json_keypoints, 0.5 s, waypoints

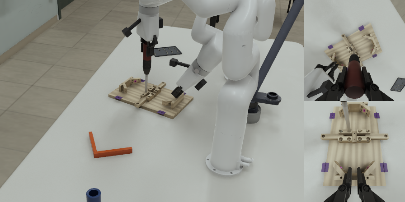R 282 9 75, 53 -15 -83, -28 -96 -1, 11. L 422 -13 234, 0 -1 -100, 69 -72 1, 34. Camera 65 1464 896, 19 -84 -51, -97 -24 4
{"right": {"points": [218.6, 27.2, 174.9, 286.7, 24.2, 74.9, 277.9, -5.9, 74.7]}, "left": {"points": [421.8, -11.2, 353.7, 440.9, -32.0, 234.0, 403.8, 6.9, 233.4]}}

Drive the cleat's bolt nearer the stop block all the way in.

{"right": {"points": [218.8, 24.4, 168.1, 286.6, 21.0, 67.9, 277.8, -9.0, 67.8]}, "left": {"points": [421.8, -11.1, 348.2, 428.1, -18.1, 228.1, 414.4, -3.6, 228.2]}}
